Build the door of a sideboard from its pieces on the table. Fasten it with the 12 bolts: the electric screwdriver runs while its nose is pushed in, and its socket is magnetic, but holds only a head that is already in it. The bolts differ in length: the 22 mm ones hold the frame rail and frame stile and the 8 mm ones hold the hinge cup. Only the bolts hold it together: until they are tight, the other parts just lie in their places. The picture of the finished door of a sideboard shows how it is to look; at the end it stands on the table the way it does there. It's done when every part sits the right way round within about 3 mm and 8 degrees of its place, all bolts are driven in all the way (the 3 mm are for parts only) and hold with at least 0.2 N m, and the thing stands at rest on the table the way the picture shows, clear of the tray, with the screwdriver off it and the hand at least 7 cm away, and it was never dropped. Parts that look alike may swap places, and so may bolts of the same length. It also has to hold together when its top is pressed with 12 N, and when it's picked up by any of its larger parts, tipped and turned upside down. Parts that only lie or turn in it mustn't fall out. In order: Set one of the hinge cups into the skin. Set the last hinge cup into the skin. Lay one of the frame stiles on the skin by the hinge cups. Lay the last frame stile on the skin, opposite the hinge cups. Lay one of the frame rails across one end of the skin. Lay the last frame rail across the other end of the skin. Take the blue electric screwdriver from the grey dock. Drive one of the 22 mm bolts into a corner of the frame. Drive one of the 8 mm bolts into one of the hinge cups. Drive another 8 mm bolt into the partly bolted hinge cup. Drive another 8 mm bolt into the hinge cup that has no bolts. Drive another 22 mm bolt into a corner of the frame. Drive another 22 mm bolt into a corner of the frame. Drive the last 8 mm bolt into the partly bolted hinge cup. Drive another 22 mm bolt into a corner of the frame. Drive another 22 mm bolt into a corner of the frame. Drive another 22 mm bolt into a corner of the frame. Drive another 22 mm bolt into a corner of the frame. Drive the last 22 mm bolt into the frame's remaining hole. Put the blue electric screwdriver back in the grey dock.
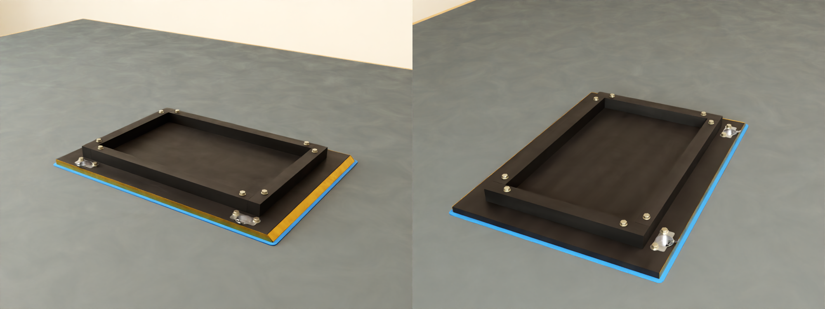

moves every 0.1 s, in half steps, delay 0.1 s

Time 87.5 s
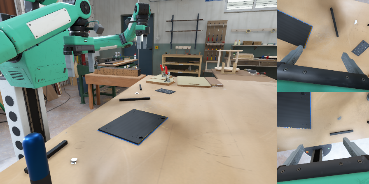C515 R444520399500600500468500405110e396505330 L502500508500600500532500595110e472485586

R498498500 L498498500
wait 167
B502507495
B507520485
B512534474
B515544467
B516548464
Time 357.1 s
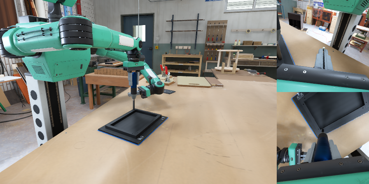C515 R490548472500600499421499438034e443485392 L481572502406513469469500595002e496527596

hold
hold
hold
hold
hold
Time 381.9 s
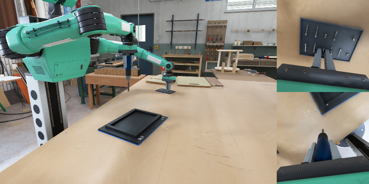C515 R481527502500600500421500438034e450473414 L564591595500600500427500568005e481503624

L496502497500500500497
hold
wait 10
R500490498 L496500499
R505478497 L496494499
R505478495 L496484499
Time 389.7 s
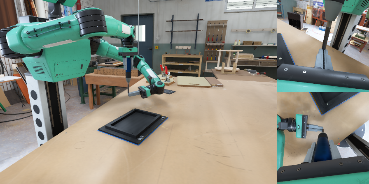C515 R481531503500600500421499438034e451475415 L481572503406514470469500595001e496527596

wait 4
L496498499500500500514
L496498499500500500508
hold
hold
L498498500500500500497
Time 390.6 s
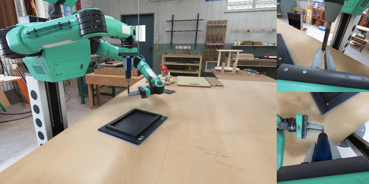C515 R481531503500600500421500439034e451475415 L481572503406513470469500595010e496527596

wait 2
L504498501
L512496502
R494494499 L523494509
R491492496 L533494521500500498500
R491488492 L544500547511498488503
R496486487 L549506573519498475500
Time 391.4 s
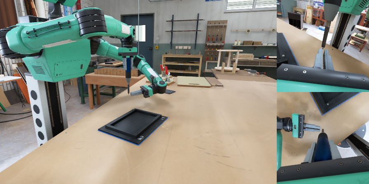C515 R481531502500600500421500438034e451474414 L486571505406514470469500595004e496526596

R514492472 L552506586522498470500e489450543
R534498454 L550508587524496470500
R548504442 L550508587524494470500
R553506439 L549510591523496468500
R553504439 L551506594523494468500
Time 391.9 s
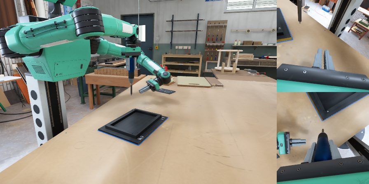C515 R488530493500600500421500438034e449475408 L501574527415544472464489593007e492514609

R553504439 L551504592523494468500
R553506439 L549504589523492468500
R555506442 L549506589521492467500
R552506443 L551508590521492467500e476472530
R550506443 L554506588521492467500
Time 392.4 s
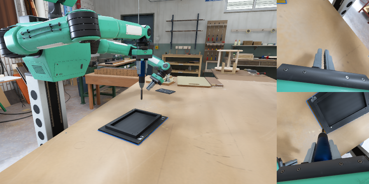C515 R503533476500600500421500438034e447479402 L516576553435573478453484587007e484506621

R551506437 L556502589519490467500
R554504435 L555500593519488467500
R551504441 L555502593517488467500
R548504442 L557506593517488467500
R546506444 L557506591517488467500
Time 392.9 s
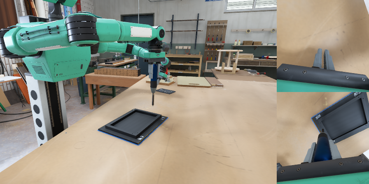C515 R518536459500600500421500438034e446482399 L533578578462592487440486579007e475500629

R543508449 L560502587517488465500
R525512468 L560500587515488464500
R507514487 L556502587513490468500
R498512498 L537510560509492475500
R498508500 L518518530505496485500
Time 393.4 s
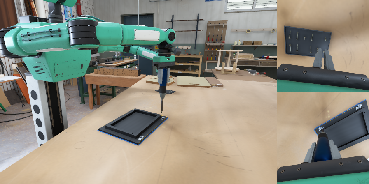C515 R528540449500600500421500439034e447485400 L550579603494600498429497570007e469497634

R498504500 L504520511
R496500499 L498514500
R496498499 L496506497
hold
hold
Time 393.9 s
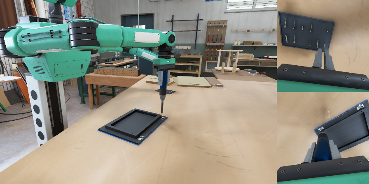C515 R528542449500600500421500438034e447486400 L553584607500600500427500569007e469498635

hold
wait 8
R496506499
R496520499
R496526499
R496520499
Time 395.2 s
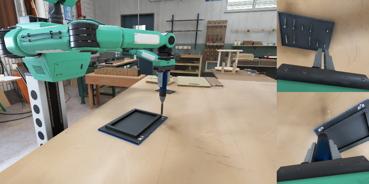C515 R528545449500600500421500438034e447487400 L553584607500600500427500569007e469498635

R496510499
R496504499
hold
R498500500
hold
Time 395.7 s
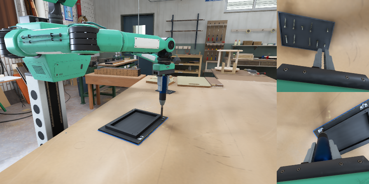C515 R528549449500600500421500438034e447489400 L553584607500600500427500569007e469498635

R496498499
hold
R496498497
hold
hold
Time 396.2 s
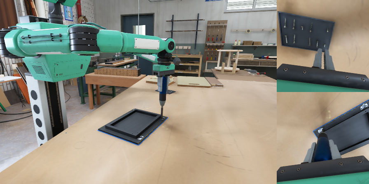C515 R528550448500600500421500438034e447490400 L553584607500600500427500569007e469498635

hold
hold
R496496499
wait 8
L498500500
R496494501 L498506502500498500500
L496512501
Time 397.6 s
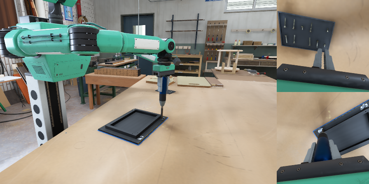C515 R528550448500600500421500438034e447490400 L553584607500600500427500569007e469498635

L496522501
R496498499 L496524499
L498514498
R496500499 L498506500
R496504497 L496504499
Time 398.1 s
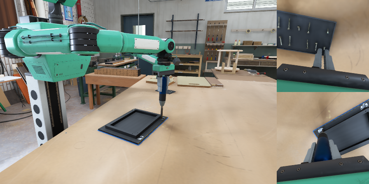C515 R528550449500600500421500438034e447490400 L553590607500600500427500568007e470499634

R498508498 L496506501
R498512500 L496508501
R498514500
hold
hold
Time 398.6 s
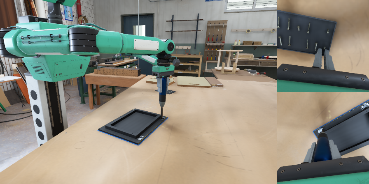C515 R527551449501600500421501438034e447491400 L553590607501600500427501568007e470499634

L498502500
hold
hold
hold
L498502500502500500497
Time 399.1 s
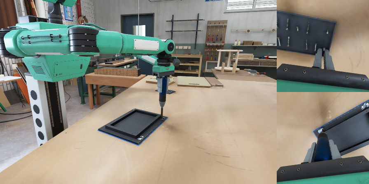C515 R528551449501600500421500438034e447491400 L552591607500600500427500568007e470499633

R496510501 L496500501
hold
L496500501500500500497
R496510497
R496508499
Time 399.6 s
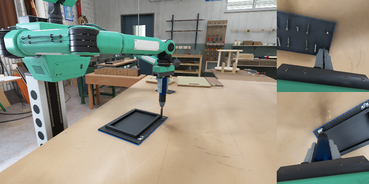C515 R528551449500600500421500438034e448491400 L552591607500600500427500568002e470499634

L498500502
hold
hold
hold
hold
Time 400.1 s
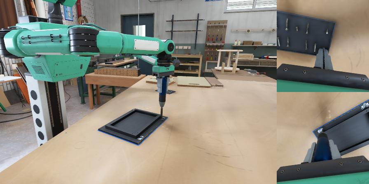C515 R527551449500600500421500438034e447491400 L552591608500600500427500568002e470499634

hold
hold
hold
hold
hold
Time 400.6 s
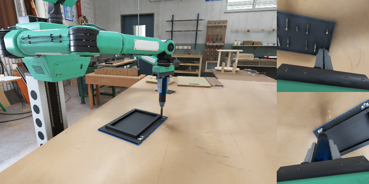C515 R527551449500600500421500438034e447491400 L552591608500600500427500568002e470499634

hold
L498496502
R498506500 L498490502
L498478498
R498506498 L497464495
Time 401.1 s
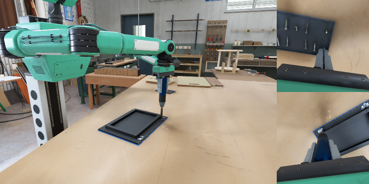C515 R528551449500600499421500438034e448491400 L552590608500600501427500568002e470499634

L484464476497502505500
L465470450493506517500
L451480427491510527500
R498508500 L442488413487512532500e528504481
L437492408485512534500
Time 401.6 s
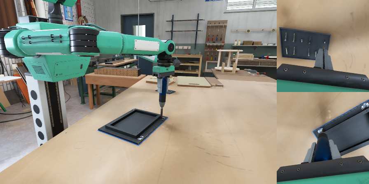C515 R528552449500600500421500438034e448491400 L545583598489599497430495571002e470498634

L435490407485512534500
R496506497 L435490407485512534500
L439490408484512531500
L439490406481510533500e535514470
L439488406481510533500
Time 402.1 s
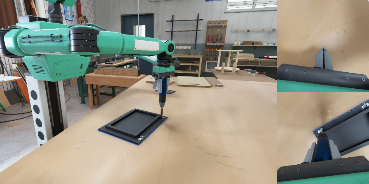C515 R528552449500600500421500438034e448491400 L528581574458590487442485580002e476501628

L439488406482510531500
L437492408482510531500
L438488412480508531500
R498506500 L438488412480508531500e531524465
Re503506507 L438488412480508531500
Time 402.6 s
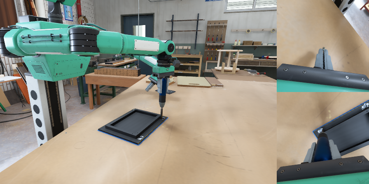C515 R528552449500600500421500438034e448491400 L511578549432570478455484588002e484506620

R498508500 L442488413480508531500
L442486413478506530500
R496508499 L441484409478504530500
L443482409478504530500
L445482407478504530500e525540446
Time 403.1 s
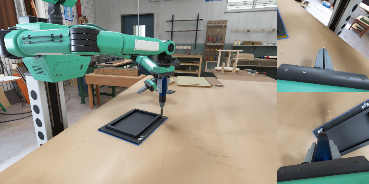C515 R528552449500600499421499438034e448490401 L494575525414542472465490593002e492515609

L453484417480502527500
L460486433484500521500
L471490453487500516500
L480494469492500511500
L489498484
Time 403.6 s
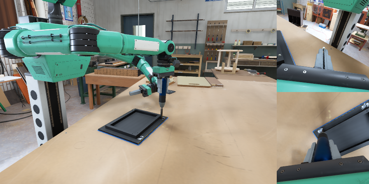C515 R527552449500600499421500438034e448490401 L482571505406516470469499595002e496525598

hold
L498498498
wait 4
R498504498
R498498498
R496486497
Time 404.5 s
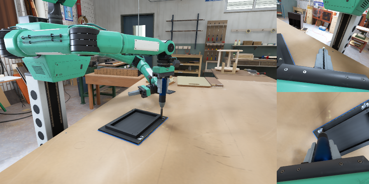C515 R528552449500600500421500438034e448490401 L481571502406514469469499595002e496526596

R496472499
R494458501
R491446504
R478448518
R462454537
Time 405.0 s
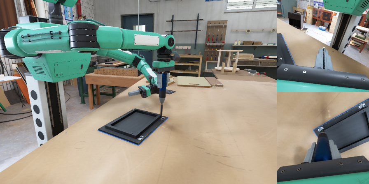C515 R527544449500600500421500438034e447486400 L481571502406514469469499595002e496526597

R448460555
R436466567
R430468574
R429468580
R431470578
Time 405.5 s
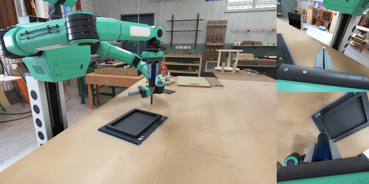C515 R513534465500600499421500438034e446480400 L481571503406514469469499595002e496526597

R431470578
R432470576
R434470576
R436468575
R432472576
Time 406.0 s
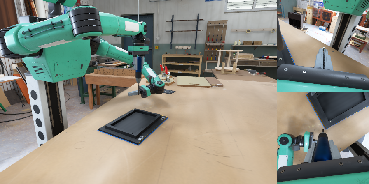C515 R496527487500600500421500438034e448474407 L481571503406514469469499595002e496526597

R441484562
R460496539
R478506518
R491512504
R496508501
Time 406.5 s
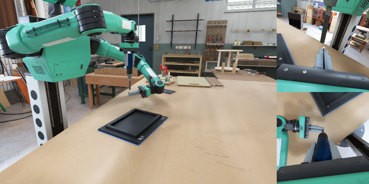C515 R483525501500600500421500438034e450472414 L481571503406514469469499595002e496526596

hold
hold
hold
hold
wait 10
R494498499
